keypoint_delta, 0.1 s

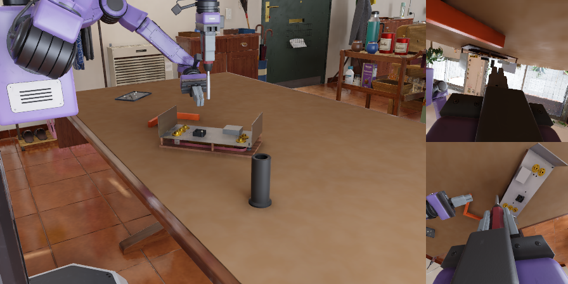R -18 156 1148, -1 100 1, 28 1 -96, 28. L -51 322 1263, 22 43 -87, 97 0 25, 2. Base. Camera 1155, -1 35 94, 100 2 0

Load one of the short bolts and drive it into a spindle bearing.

R500499500507501473492500527 L510508450505469489514469490 B500500500
